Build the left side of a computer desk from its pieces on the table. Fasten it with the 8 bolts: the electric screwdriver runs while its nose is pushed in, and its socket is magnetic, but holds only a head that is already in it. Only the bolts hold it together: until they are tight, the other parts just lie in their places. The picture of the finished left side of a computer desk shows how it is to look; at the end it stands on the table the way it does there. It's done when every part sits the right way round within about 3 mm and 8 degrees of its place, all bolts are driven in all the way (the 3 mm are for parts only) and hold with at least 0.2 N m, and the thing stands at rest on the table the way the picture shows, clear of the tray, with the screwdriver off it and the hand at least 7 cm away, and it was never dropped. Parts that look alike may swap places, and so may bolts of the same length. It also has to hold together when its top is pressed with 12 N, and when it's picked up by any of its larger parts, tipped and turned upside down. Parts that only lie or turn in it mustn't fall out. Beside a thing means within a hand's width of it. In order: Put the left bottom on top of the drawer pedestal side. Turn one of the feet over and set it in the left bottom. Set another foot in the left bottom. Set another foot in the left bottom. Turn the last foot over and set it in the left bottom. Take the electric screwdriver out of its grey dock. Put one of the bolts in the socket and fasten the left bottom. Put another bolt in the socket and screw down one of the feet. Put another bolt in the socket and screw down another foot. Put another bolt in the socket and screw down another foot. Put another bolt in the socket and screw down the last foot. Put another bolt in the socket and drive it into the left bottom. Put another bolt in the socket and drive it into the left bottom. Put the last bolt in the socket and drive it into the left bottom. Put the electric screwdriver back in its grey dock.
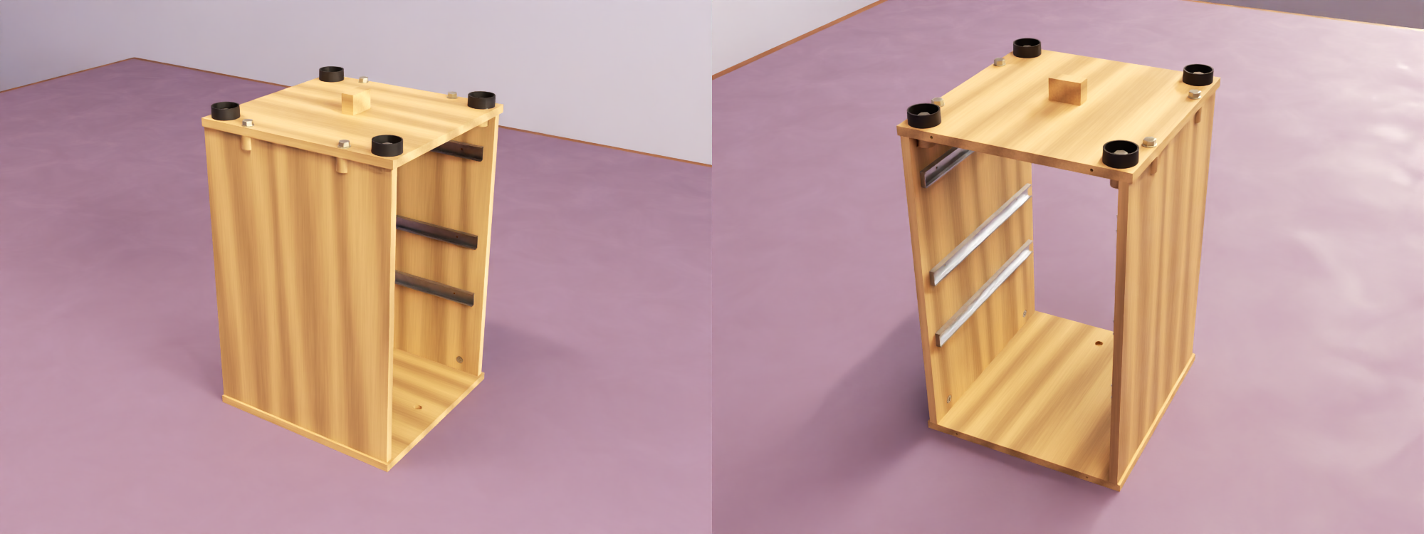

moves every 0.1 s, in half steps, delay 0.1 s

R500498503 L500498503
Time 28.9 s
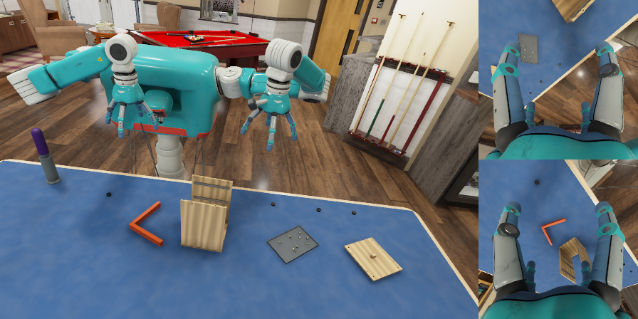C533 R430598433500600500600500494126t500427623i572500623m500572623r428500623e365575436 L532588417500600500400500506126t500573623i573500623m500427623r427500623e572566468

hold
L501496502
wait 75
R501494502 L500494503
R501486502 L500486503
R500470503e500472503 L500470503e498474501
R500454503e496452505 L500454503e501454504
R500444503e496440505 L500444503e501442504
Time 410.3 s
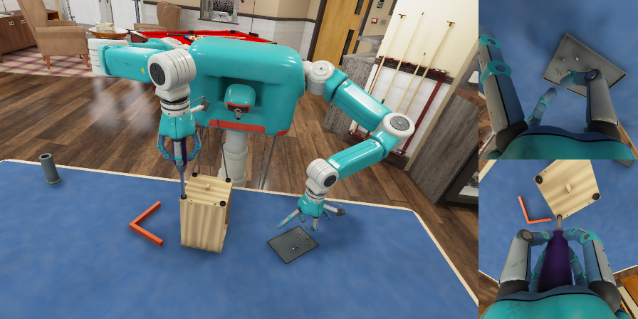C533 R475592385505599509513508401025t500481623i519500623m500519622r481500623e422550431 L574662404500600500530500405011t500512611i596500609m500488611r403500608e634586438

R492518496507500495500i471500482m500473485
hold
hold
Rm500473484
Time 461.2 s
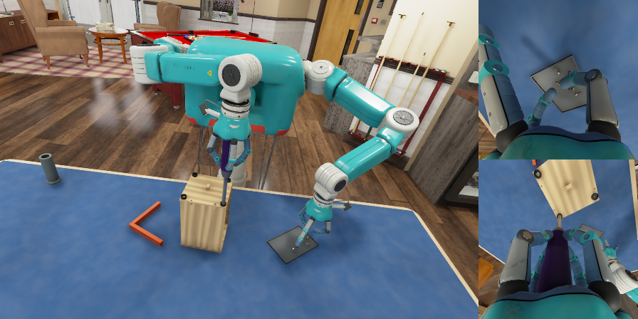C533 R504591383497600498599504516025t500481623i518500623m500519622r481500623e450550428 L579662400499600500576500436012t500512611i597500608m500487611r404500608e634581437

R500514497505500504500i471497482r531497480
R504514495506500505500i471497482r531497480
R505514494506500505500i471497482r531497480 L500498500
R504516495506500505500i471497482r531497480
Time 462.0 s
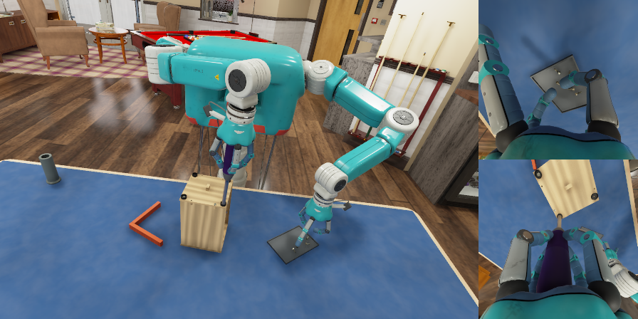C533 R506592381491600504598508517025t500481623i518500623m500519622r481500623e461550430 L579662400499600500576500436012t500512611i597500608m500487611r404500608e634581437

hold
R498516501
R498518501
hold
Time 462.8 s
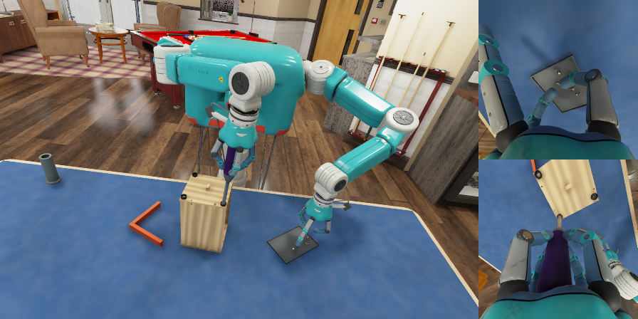C533 R506592381490599506598509517025t500481622i518500623m500519622r481500623e463550430 L579662400499600500576500436012t500512611i597500608m500487611r404500608e634581437

hold
hold
hold
hold
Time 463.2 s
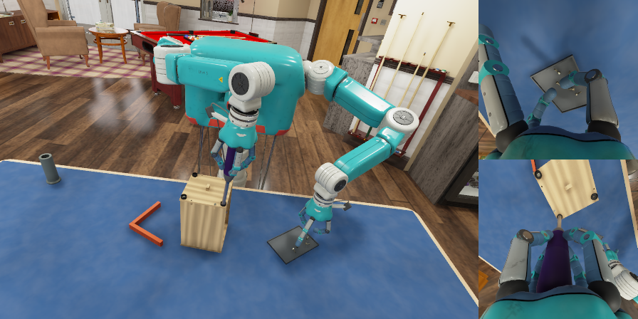C533 R506592381490599506598509517025t500481622i518500623m500519622r481500623e463550430 L579662400499600500576500436012t500512611i597500608m500487611r404500608e634581437

hold
hold
hold
hold
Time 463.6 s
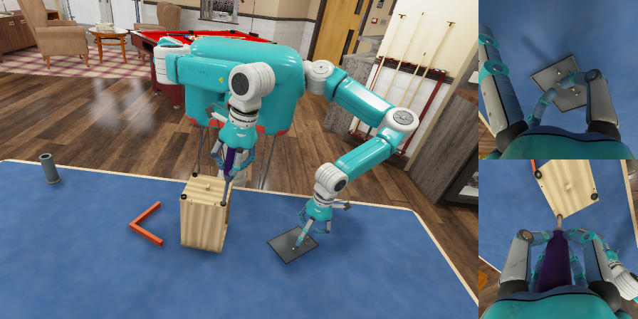C533 R506593381490599506598509517025t500481623i518500623m500519622r481500623e463550430 L579662400499600500576500436012t500512611i597500608m500487611r404500608e634581437

hold
hold
hold
hold
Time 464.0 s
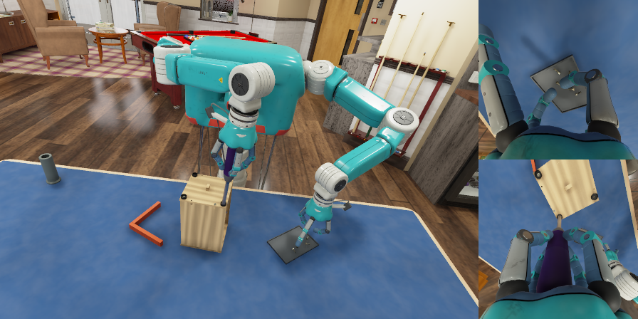C533 R506593381490599506598509517025t500481623i518500623m500519622r481500623e463550430 L579662400499600500576500436012t500512611i597500608m500487611r404500608e634581437

hold
hold
hold
hold
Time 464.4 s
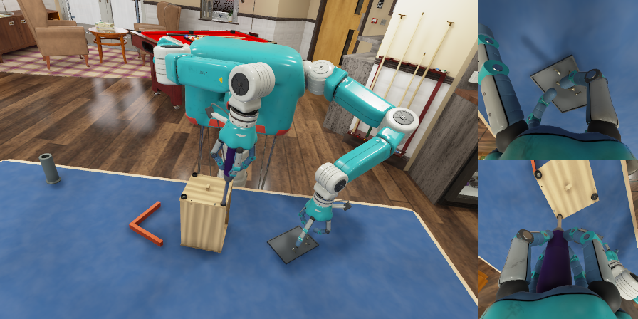C533 R506593381490599506598509517025t500481623i518500623m500519622r481500623e463550430 L579662400499600500576500436012t500512611i597500608m500487611r404500608e634581437

hold
hold
hold
hold
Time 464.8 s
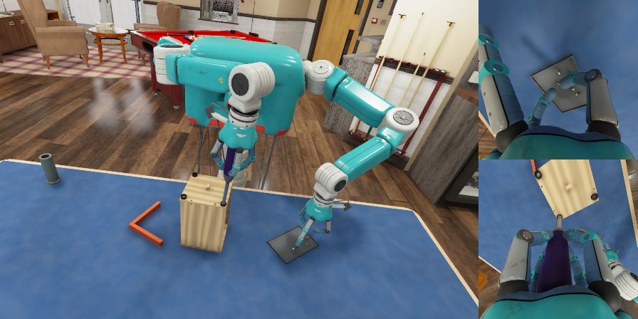C533 R506593381490599506598509517025t500481623i518500623m500519622r481500623e463550430 L579662400499600500576500436012t500512611i597500608m500487611r404500608e634581437

hold
hold
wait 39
R498512501
R498510504500500500500
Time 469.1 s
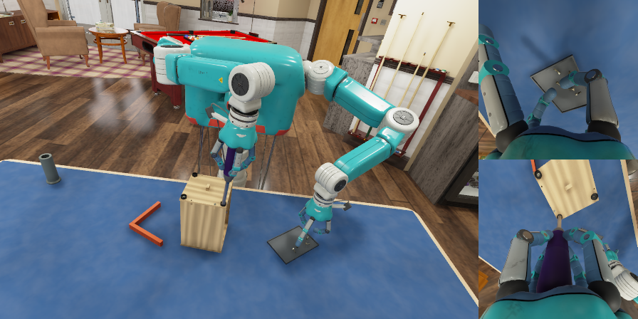C533 R506593381490599506598509517025t500481623i518500623m500519622r481500623e463550430 L579662400499600500576500436012t500512611i597500608m500487611r404500608e634581437

R495506506498500497500
R487500506496500491500
R477496506496500483500
R463498507498500472500
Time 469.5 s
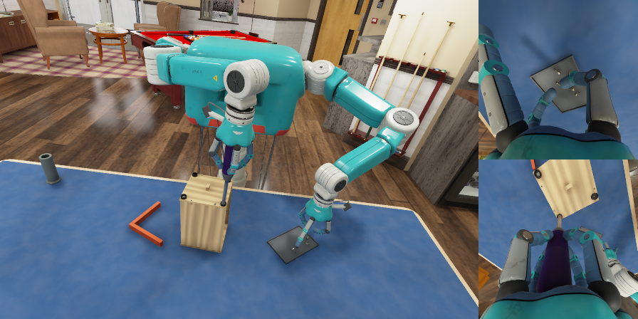C533 R505592381494600504599505517025t500481623i518500623m500519622r481500623e458550429 L579662400499600500576500436012t500512611i597500608m500487611r404500608e634581437

R453502504500500466500
R446506499501502460500
R447510498503502459500
R450514496505500462500r530500481
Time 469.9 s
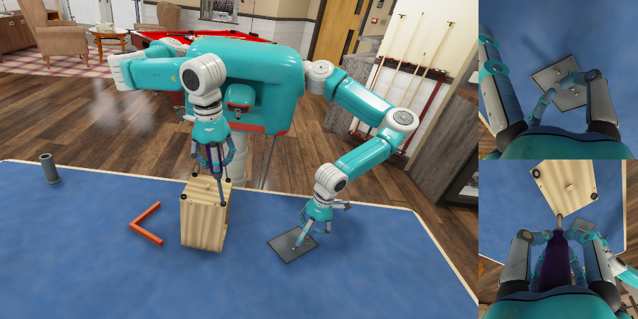C533 R494593381524597503596475515025t500481623i518500623m500519622r481500623e431558428 L579662400499600500576500436012t500512611i597500608m500487611r404500608e634581437

R457516494506500467500
R470510496505500477500
R482502498502500486500
R491494501501500494500
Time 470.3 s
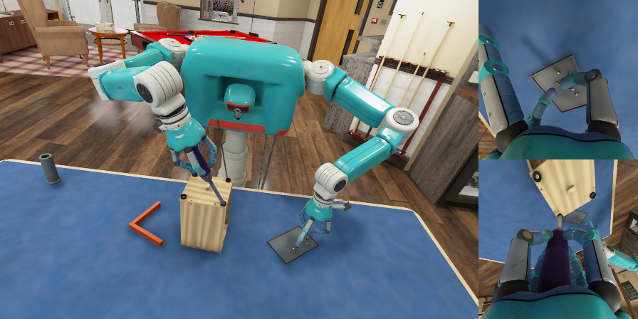C533 R488595380541591506590458514025t500481623i518500623m500519622r481500623e422565430 L578662400499600500576500436012t500512611i597500608m500487611r404500608e634581437

R494484502
R494468502499498498500
R496452505496496498500
R508438511495494496500e498468501
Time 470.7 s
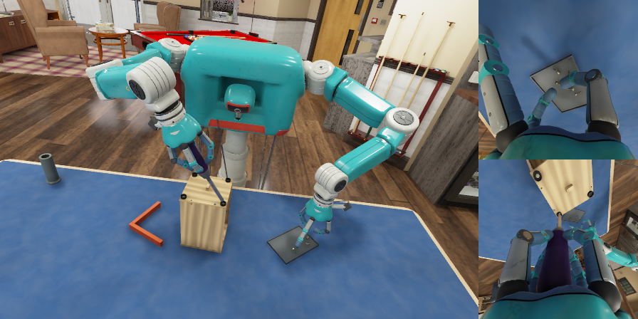C533 R487590380543590506589456516025t500481623i518500623m500519622r481500623e420563431 L579662399499600500576500436012t500512611i597500608m500487611r404500608e634581437

R520424518491490494500
R529416524486486490500
R535414529484482487500
R546428534484482487500
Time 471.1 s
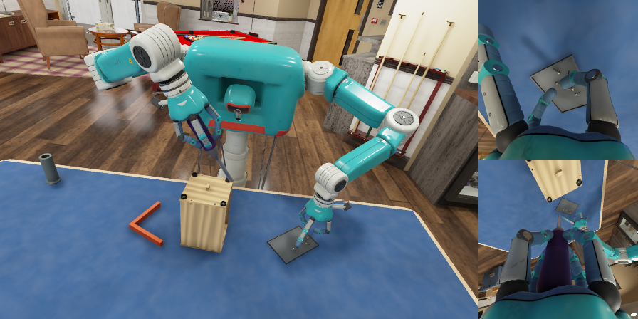C533 R493573385549587503583453529025t500481623i518500623m500519622r481500623e421556431 L579662399499600500576500436012t500512611i597500608m500487611r404500608e634581437

R557450538484482487500
R563484544482484488500
R560518546482484488500e497526500
R548552537482482488500 Le499498498
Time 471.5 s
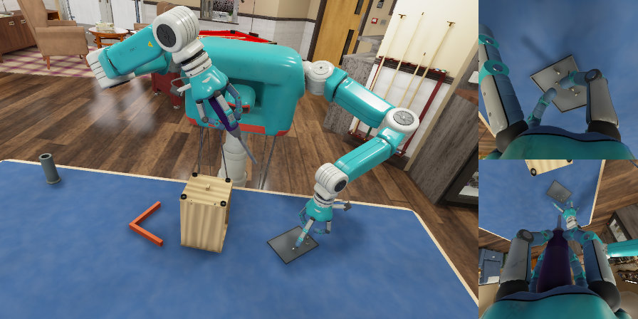C533 R506569393556583498574451545025t500481623i518500623m500519622r481500623e422557430 L579662399499600500576500436012t500512611i597500608m500487611r404500608e635581437

R537576528480482489500
R529588524478482486500
R523604523479484488500
R523596518480486489500
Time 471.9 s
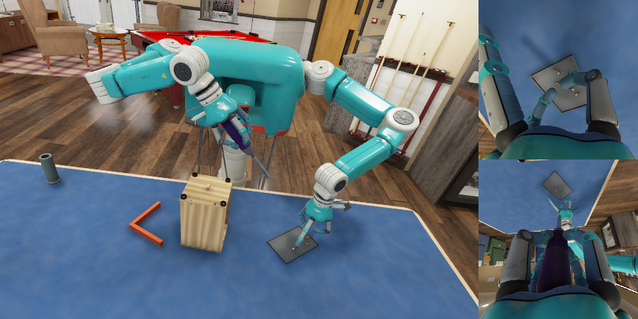C533 R512586397563577494564452560025t500481623i518500623m500519622r481500623e419568431 L579662400499600500576500436012t500512611i597500608m500487611r404500608e634580437

R523586518481486491500
R516564516485490493500
R510538510489494495500
R503516505
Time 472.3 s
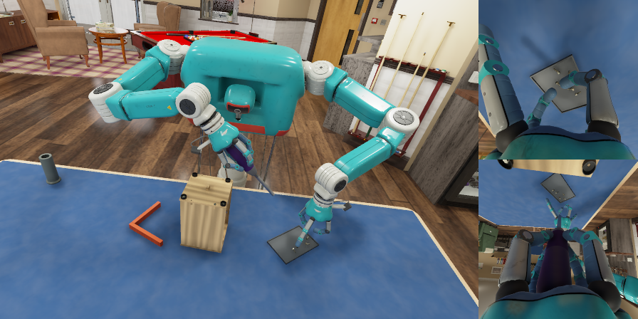C533 R517604400568572490555457571025t500481623i518500623m500519622r481500623e417584435 L579662399499600500576500436012t500512611i597500608m500487611r404500608e634580437

hold
hold
R500494503
hold
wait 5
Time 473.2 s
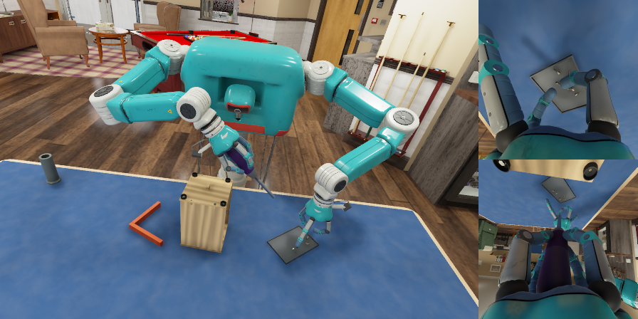C533 R517605401568572490555457572025t500481623i518500623m500519622r481500623e417585435 L579662399499600500576500436012t500512611i597500608m500487611r404500608e634580437

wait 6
Ri471499482r530499481
Ri471499482r530499481
Ri471499482r530499481
Ri471499482r530499481
Ri471499482r530499481
Ri471499482r530499481
Ri471499482r530499481
Ri471499482r530499481
Ri471499482r530499481
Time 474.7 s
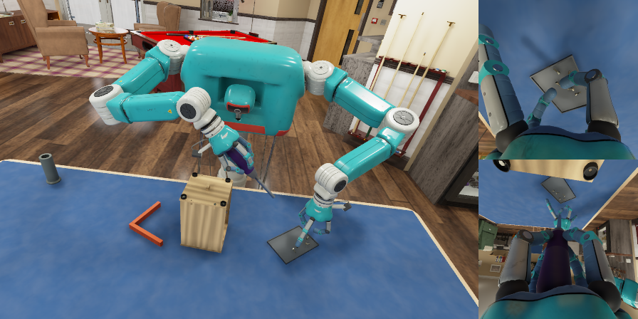C533 R517605401568572490555457572025t500481623i518500623m500519622r481500623e417585435 L579662399499600500576500436012t500512611i597500608m500487611r404500608e634580437

Ri471499482r530499481
Ri471499482r530499481
Ri471499482r530499481
Ri471499482r530499481
Ri471499482r530499481
Ri471499482r530499481
Ri471499482r530499481
Ri471499482r530499481
Ri471499482r530499481
Ri471499482r530499481
Ri471499482r530499481
Ri471499482r530499481
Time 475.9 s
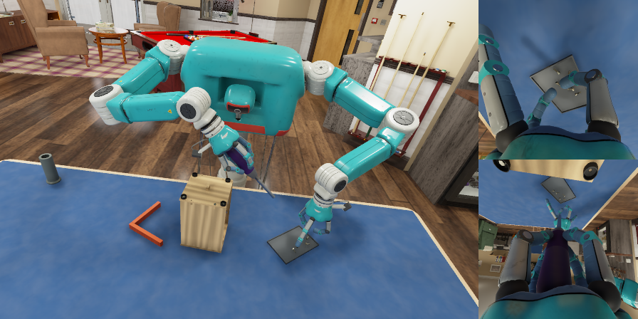C533 R517605401568572490555457572025t500481623i518500623m500519622r481500623e417585435 L579662399499600500576500436012t500512611i597500608m500487611r404500608e634580437

Ri471499482r530499481
Ri471499482r530499481
Ri471499482r530499481
Ri471499482r530499481
Ri471499482r530499481
Ri471499482r530499481
Ri471499482r530499481
Ri471499482m499474484r530499481 L500500503499502498500
Ri471499482m499474484r530499481 L500508503499506498500
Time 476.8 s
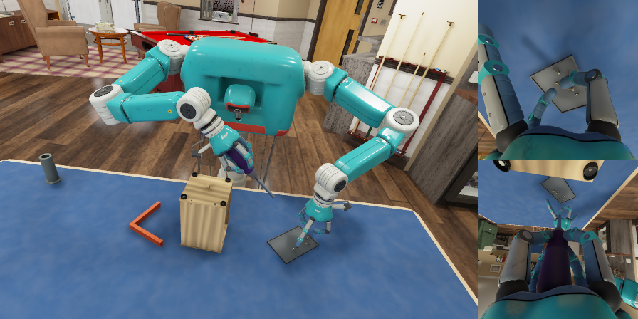C533 R517605401568572490555457572025t500481623i518500623m500519622r481500623e417585435 L579663399500600500576500435012t500512611i597500608m500487611r404500608e634581437

Ri471499482m499474484r530499481 L501520504500510500500
Ri471499482m499474484r530499481 L502534503500516500500
Ri471499482m499474484r530499481 L501540504500518500500
Ri471499482m499474484r530499481 L500536503500512500500
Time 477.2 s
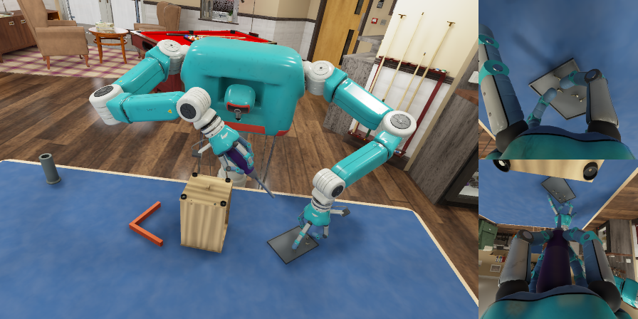C533 R517605401568572490555457572025t500481623i518500623m500519622r481500623e417585435 L579670400500600500569500427012t500512611i597500608m500487611r404500608e633584437

Ri471499482m499474484r530499481 L500526503499506498500
Ri471499482m499474484r530499481 L501516502
Ri471499482m499474484r530499481 L500506503
Ri471499482m499474484r530499481 L501500502500500500500
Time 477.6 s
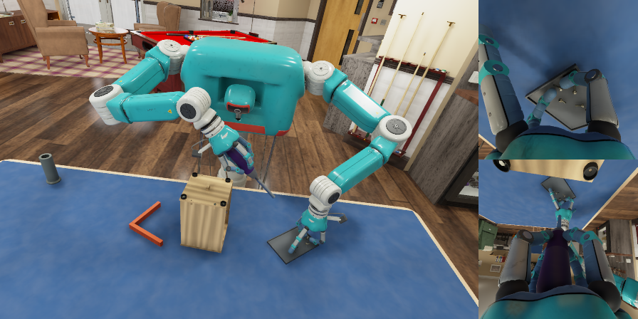C533 R517605401568572490555457572025t500481623i518500623m500519622r481500623e417585435 L579674400501600500567499426011t500512611i597500608m500487611r404500608e631587437

Ri471499482m499474484r530499481
Ri471499482m499474484r530499481
Ri471499482m499474484r530499481
Ri471499482m499474484r530499481
Ri471499482m499474484r530499481 Lt500501501
Ri471499482m499474484r530499481
Ri471499482m499474484r530499481 Lt500498501m500502501
Ri471499482m499474484r530499481 Lt500495500m500505500
Ri471499482m499474484r530499481
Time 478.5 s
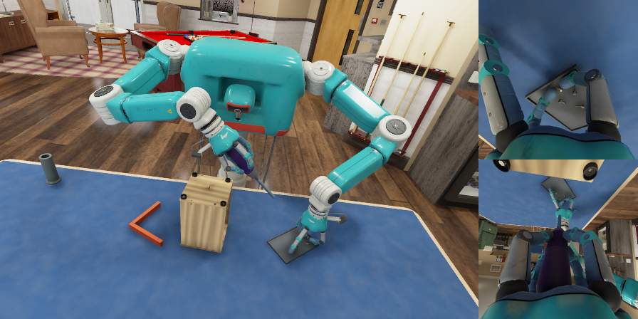C533 R517605401568572490555457572025t500481623i518500623m500519622r481500623e417585435 L579674400501600500567499426008t500510611i597500608m500489611r404500608e631587437

Ri471499482m499474484r530499481 Lt500495500m500505500
Ri471499482m499474484r530499481 Lt500495500m500505500
Ri471499482m499474484r530499481
Ri471499482m499474484r530499481 Lt500500499m500501499
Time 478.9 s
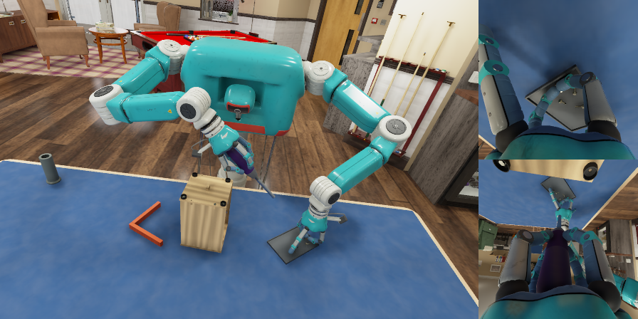C533 R517605401568572490555457572025t500481623i518500623m500519622r481500623e417585435 L579674400501600500567499426000t500505611i597500608m500494611r404500608e631587437

Ri471499482m499474484r530499481 Lt500498497i497500503m500504496r502500502
Ri471499482m499474484r530499481 Li495500504m500505496r504500503
Ri471499482m499474484r530499481 Lt500497498i495500504r505500504
Ri471499482m499474484r530499481 Li495500504r505500504
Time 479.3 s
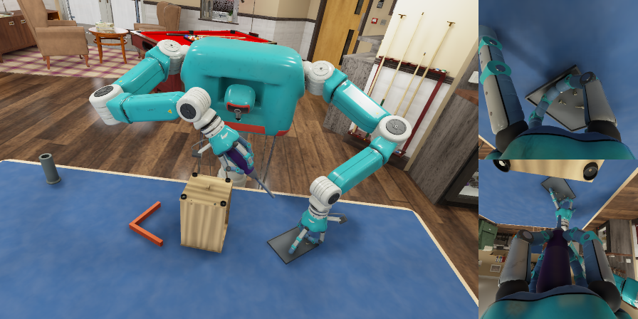C533 R517605401568572490555457572025t500481623i518500623m500519622r481500623e417585435 L579675400501600500567500426000t500505610i592500612m500494610r407500611e631587437

Ri471499482m499474484r530499481 Li495500504r505500504
Ri471499482m499474484r530499481 Li495500504r505500504
Ri471499482m499474484r530499481 Li494500504r505500504
Ri471499482m499474484r530499481 Li496500503r505500504
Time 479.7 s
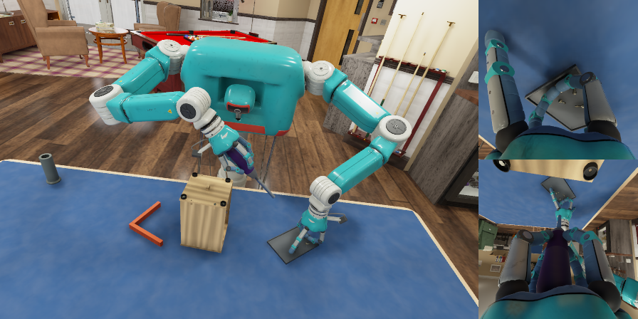C533 R517605401568572490555457572025t500481623i518500623m500519622r481500623e417585435 L579674400500600500567500426000t500505610i588500615m500494610r408500612e631587437

Ri471499482m499474484r530499481 Lr505500504
Ri471499482m499474484r530499481
Ri471499482m499474484r530499481 Li499500501r505500504
Ri471499482m499474484r530499481
